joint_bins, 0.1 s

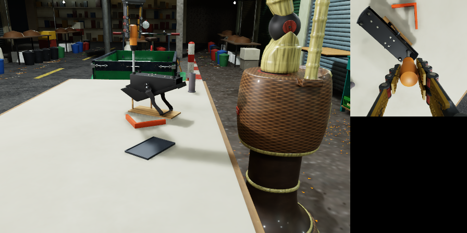R joints -2 18 16 79 -1 63 69, 677 16 351, 5 -3 -100, 91 41 3, 36. Torso joints 215. Base. Camera 457 1288 400, 3 -95 -31, -100 -3 1

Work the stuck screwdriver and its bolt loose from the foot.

128 128 128 128 128 128 128 39 128 128 128 128
